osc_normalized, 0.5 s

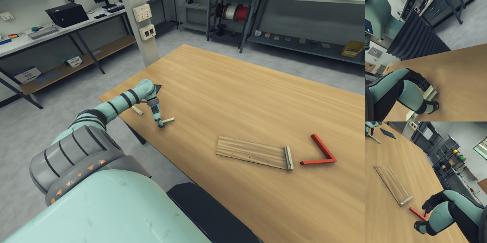R 419 -249 251, -1 0 -100, 82 58 -1, 30, tips 13 18 104, 18 60 105, 4 60 105. L 324 461 13, 8 -5 -100, 50 86 0, 36, tips 13 -15 105, 18 -63 105, 3 -63 105. Base. Head 41 48. Camera 121 52 590, 40 44 -81, 65 -76 -9

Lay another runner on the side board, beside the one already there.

[0.000, 0.000, 0.000, 0.000, 0.000, 0.000, 0.27, 0.000, 0.000, 0.000, 0.000, 0.000, 0.000, 0.000, 0.000, 0.000, 0.000, 0.000, 0.000, 0.000, 0.000, 0.000, 0.54, 0.003, -0.064, 0.000, -0.001, 0.046, 0.000, 0.000, 0.060, 0.000, 0.000, 0.000, 0.000, 0.000, 0.000]
